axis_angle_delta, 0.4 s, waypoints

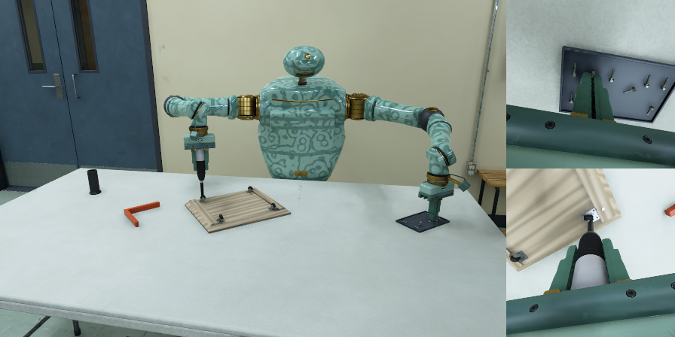R 474 -381 150, 4 0 -100, 26 -96 1, 31. L 588 427 16, 1 0 -100, 51 -86 0, 2. Base. Camera 1825 -62 578, -95 -9 -30, -9 100 -2

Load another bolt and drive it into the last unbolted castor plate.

right position: 0.0 -0.1 -0.1; rotation: 0.83 0.55 0.06 1.3; gripper: 0.0
left position: 0.0 -0.1 0.0; rotation: -0.54 0.06 0.84 0.8; gripper: 0.0
base: 0.0 0.0 0.0
